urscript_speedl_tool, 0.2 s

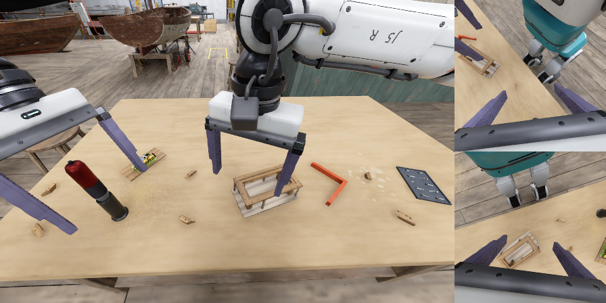R 40 271 211, 0 100 0, -91 0 41, 124. L -215 255 166, 37 91 -20, -47 0 -88, 128. Base. Camera 1254, 0 68 73, 100 0 0

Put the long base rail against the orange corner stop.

speedl(in_tool([-0.108, -0.035, 0.094, -0.02, -0.02, 0.69]), a=5) # right
rq_move(8) # right
speedl(in_tool([0.000, 0.000, 0.000, 0.00, 0.00, 0.00]), a=5) # left
rq_move(0) # left
set_base([0.000, 0.000, 0.00])
